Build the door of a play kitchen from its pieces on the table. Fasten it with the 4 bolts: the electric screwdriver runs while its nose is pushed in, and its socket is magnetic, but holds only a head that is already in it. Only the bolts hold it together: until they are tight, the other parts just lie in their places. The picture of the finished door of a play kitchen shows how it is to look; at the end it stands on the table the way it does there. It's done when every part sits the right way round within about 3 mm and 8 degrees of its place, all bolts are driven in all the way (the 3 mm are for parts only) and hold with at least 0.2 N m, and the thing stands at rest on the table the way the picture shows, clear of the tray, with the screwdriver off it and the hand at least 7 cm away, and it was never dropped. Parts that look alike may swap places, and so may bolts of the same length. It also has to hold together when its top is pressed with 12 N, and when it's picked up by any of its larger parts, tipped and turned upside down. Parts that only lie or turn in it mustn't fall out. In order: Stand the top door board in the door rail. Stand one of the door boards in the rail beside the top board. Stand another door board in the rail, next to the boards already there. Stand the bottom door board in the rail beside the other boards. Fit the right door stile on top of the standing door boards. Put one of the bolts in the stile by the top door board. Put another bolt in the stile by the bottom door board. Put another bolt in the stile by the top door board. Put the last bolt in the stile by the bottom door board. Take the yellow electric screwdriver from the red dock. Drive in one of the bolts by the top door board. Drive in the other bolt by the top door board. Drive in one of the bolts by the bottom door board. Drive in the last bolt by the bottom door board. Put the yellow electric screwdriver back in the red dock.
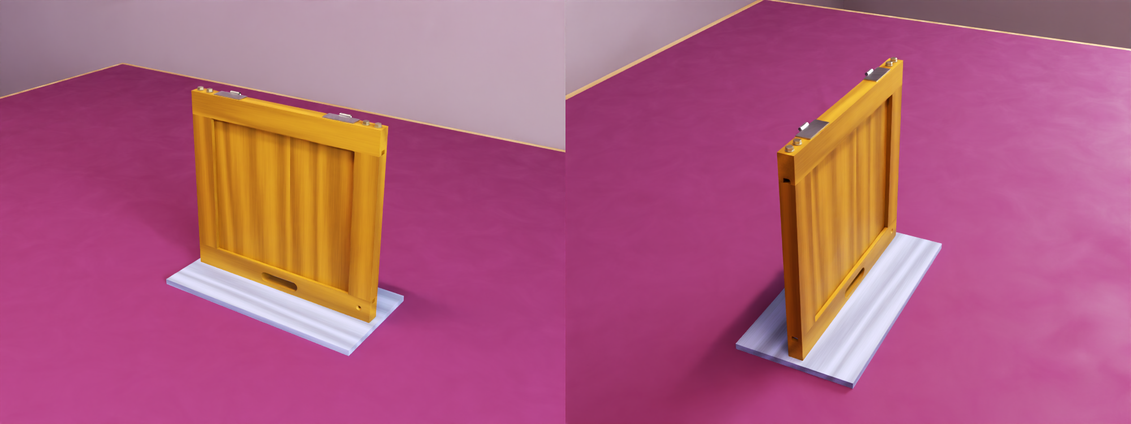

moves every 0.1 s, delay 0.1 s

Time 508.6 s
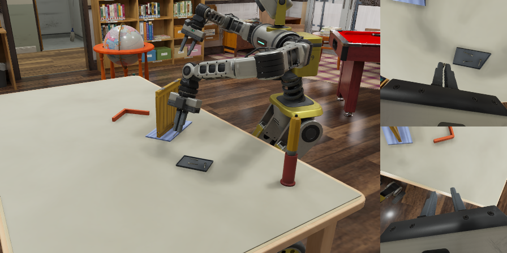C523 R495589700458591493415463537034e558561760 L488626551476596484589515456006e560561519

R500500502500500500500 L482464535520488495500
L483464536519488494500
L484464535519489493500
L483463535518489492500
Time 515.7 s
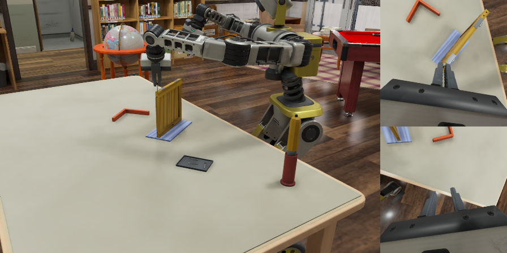C523 R495589701458591493415463537034e558561760 L470598588498591542600501504006e538558541

L500500497513500500500
L500499497515500501500
L500499496516500501500
L501500496516500500500
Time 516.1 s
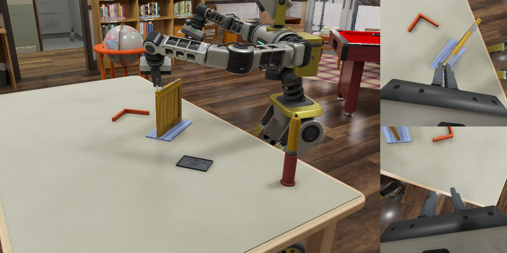C523 R495589701458591493415463537034e558561760 L470598587497580560600501504006e541564537

L500501496516500500500
L500501496515500501500
L500501497513500501500
L500500498510500500500
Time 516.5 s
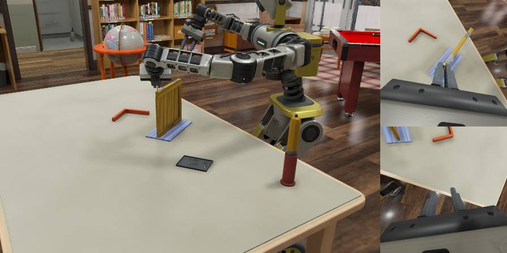C523 R495589701458591493415463537034e558561760 L470598585497565576600501504006e543570534

L500500499506500500500
hold
hold
hold
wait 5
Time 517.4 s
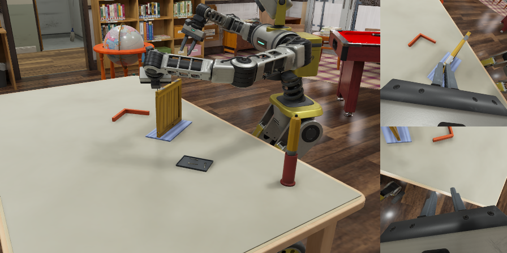C523 R495589701458591493415463537034e558561760 L470598585497560580600500504006e544572534

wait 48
L499501501
L499502501
L499503501
L500504501
L500504500
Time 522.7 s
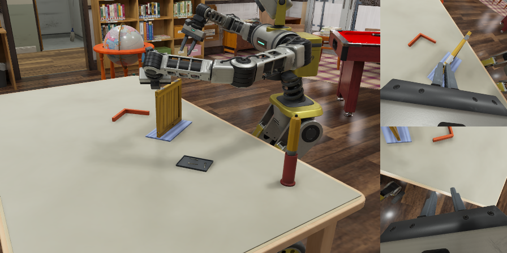C523 R495589701458591493415463537034e558561760 L470600585497560580600500504006e543572534

L500504500
L500503500
L501502500
hold
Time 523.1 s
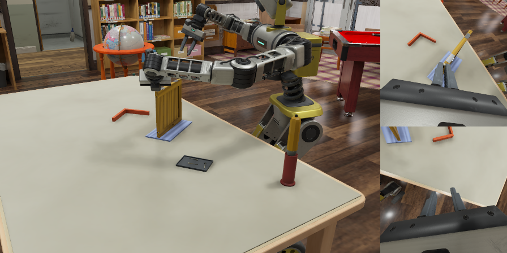C523 R495589701458591493415463537034e558561760 L470601585497560580600501504006e543573534

hold
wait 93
L500500500500500500515
L500500500500500500506
hold
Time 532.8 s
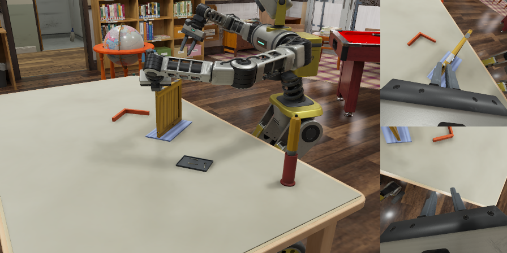C523 R495589701458591493415463537034e558561760 L470601585497560580600500504021e544573534

hold
hold
L499497500
L499493500
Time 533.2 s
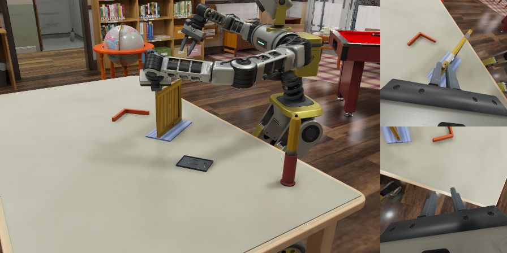C523 R495589701458591493415463537034e558561760 L470601585497560580600500504012e543572534

L500487500
L500483499499500500504
L504486494495500500500
L510495489490500501500
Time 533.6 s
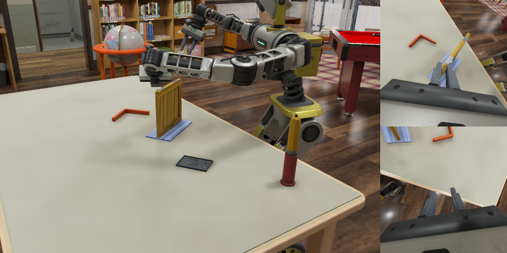C523 R495589701458591493415463537034e558561760 L470595585497562579600501504016e544569534

L516509481483500502500
L521523474477501502500e518487480
L525531468473501501500
L526533465471500501504
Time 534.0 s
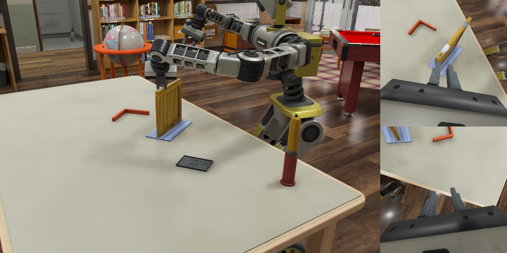C523 R495589701458591493415463537034e558561760 L478601576495581559600504503016e551564525

R500500500 L526534463470501501500
L526534463470501501500
L526534464470501501500
L527534465470501500505
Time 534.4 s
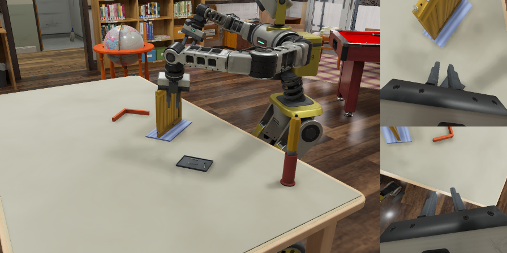C523 R495589701458591493415464537034e558561760 L488614562494597523600506500020e557562520

L528532465471501500500
L528529465471501500500
L527528465470501500500
L526529466470501499504
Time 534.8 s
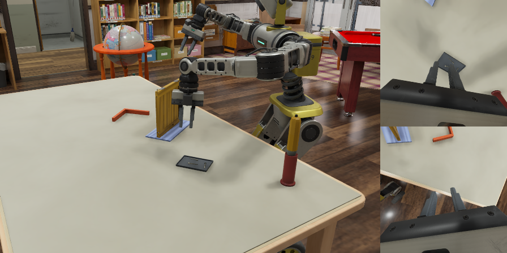C523 R495589701458591493415463537034e558561760 L500628547493598480600506496025e562563517

L525527467471501499500e495507503
L523524468473500499500
L518517475478500499500
L514512483485500499500
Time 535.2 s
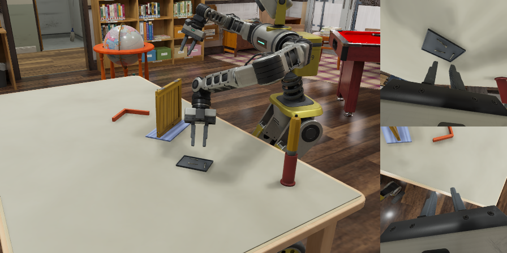C523 R495589701458591493415463537034e558561760 L510639532494581441600502493029e561566518

L508506491492500499500
L504502497497500500504
L501500499499500500500
L500500500
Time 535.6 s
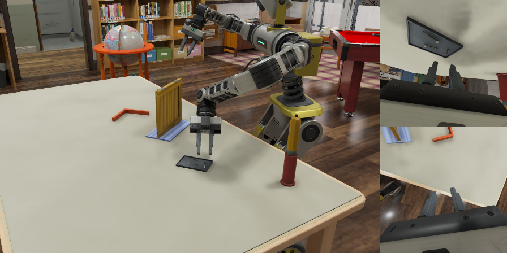C523 R495589701458591493415463537034e558561760 L515643527494571430600501493033e560569519

L500500500500500500497
hold
L500500500
hold
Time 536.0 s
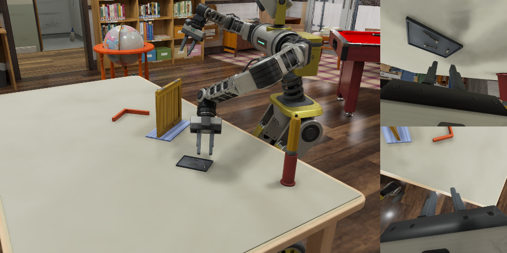C523 R495589701458591493415463537034e558561760 L515643527494571430600501493030e560569519

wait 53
L500502500500500500492
L501508501500501500500
L501513502500502500490
L501515502
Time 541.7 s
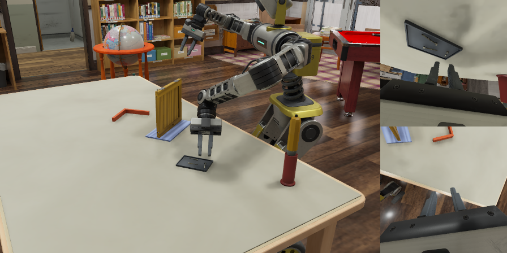C523 R495589701458591493415463537034e558561760 L515646528493571430600501491011e559570519

L501514501500501500500
L501511500500501500500
L501508500
L500505501
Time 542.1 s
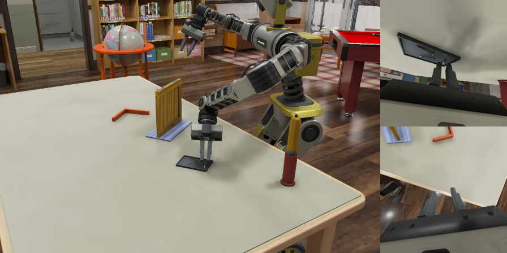C523 R495589701458591493415463537034e558561760 L515651528493571430600500490011e558573520

L499504501
hold
L500501500
L500501500500501500488
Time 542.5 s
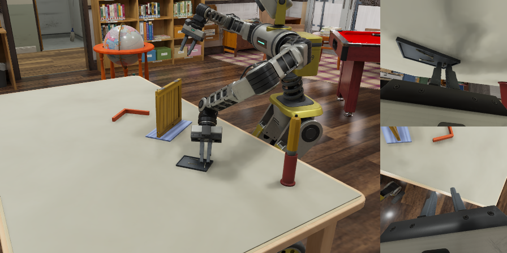C523 R495589701458591493415463537034e558561760 L515652528493571430600501490011e558573521

hold
hold
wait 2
L501493500
L501485500e502490497
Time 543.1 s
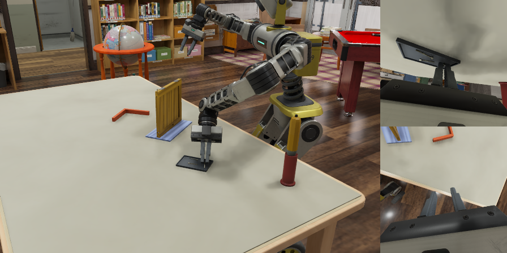C523 R495589701458591493415463537034e558561760 L515652528492571430599501489006e558573521

L499476503501500500500
L498471508503500499500
L495467517505500498500
L493466526507500498500
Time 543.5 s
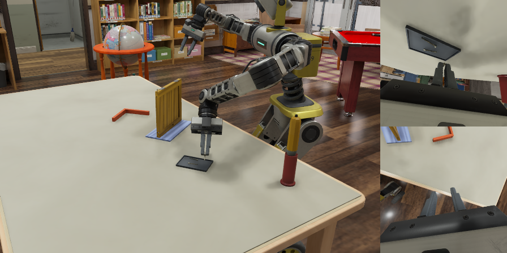C523 R495589701458591493415463537034e558561760 L515641531493573432599500489006e560567519

L491466534508500498500
L491465538509500498500e488483510
Re501499500 L490464538510501498500
L490463537510501498500
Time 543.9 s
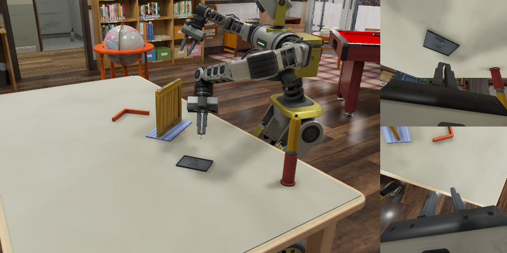C523 R495589701458591493415463537034e558562760 L511628543494580441599499489006e556562521

L490463539511501498500e487478514
L491467541511501497500e487479517
L490467543511501498500e487473520
L489469542512501498500
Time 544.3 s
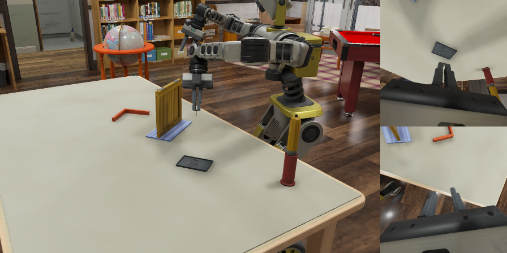C523 R495589701458591493415463537034e558562760 L507610563496590456599497486006e549549530

L489472543512501498500e488483520
L490476545513502498500
L488477546513502498500
L486479545513501498500
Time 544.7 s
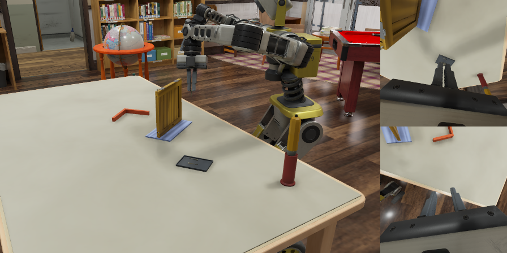C523 R495589701458591493415463537034e558562760 L502598582498596473599497484006e543544539

L486483545513501498500
L488485546514502498500
L489488547514502499500
L488491548513501499500
